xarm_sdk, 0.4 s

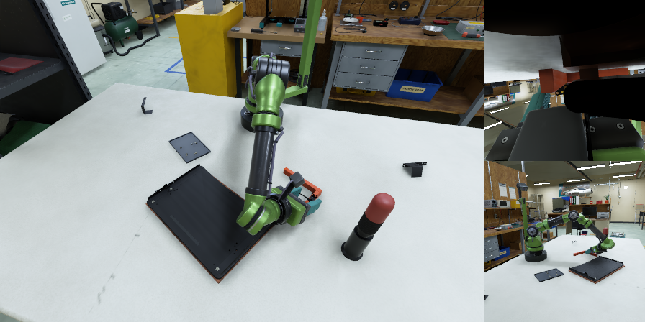R 412 -112 29, -16 87 -46, -97 -22 -8, 53. Camera 678 -441 542, -65 33 -69, 47 88 -2
arm.set_servo_cartesian([411.9, -112.4, 28.5, -170.0, 61.9, -68.1])
arm.set_gripper_position(478)

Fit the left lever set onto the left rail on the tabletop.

arm.set_servo_cartesian([411.9, -112.8, 47.5, -170.0, 61.9, -68.1])
arm.set_gripper_position(427)
